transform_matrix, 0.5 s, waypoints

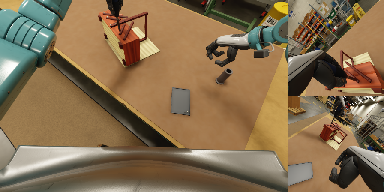R 489 -269 969, -8 12 -99, 82 57 0, 5, tips 18 33 107, 18 62 108, 7 43 74. L 714 133 1052, 7 6 -100, -88 48 -4, 24, tips 20 -17 125, 24 -58 126, 6 -55 125. Base. Camera 129 1 1353, 46 1 -89, 2 -100 0
right matrix: -0.566 0.821 -0.079 0.489 0.812 0.571 0.119 -0.269 0.143 0.004 -0.990 0.969; gripper: 0.005; thumb: 0.018 0.033 0.107; index: 0.018 0.062 0.108; middle: 0.007 0.043 0.074
left matrix: -0.474 -0.877 0.075 0.714 -0.876 0.479 0.063 0.133 -0.091 -0.036 -0.995 1.052; gripper: 0.024; thumb: 0.020 -0.017 0.125; index: 0.024 -0.058 0.126; middle: 0.006 -0.055 0.125
base: 0.000 0.000 0.000

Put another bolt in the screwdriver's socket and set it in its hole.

right matrix: -0.566 0.821 -0.078 0.489 0.812 0.571 0.119 -0.269 0.143 0.004 -0.990 0.969; thumb: 0.019 0.033 0.106; middle: 0.007 0.043 0.073
left matrix: -0.474 -0.877 0.074 0.715 -0.876 0.479 0.062 0.133 -0.090 -0.035 -0.995 1.051; gripper: 0.009; thumb: 0.019 -0.037 0.121; index: 0.022 -0.048 0.123; middle: 0.005 -0.044 0.119
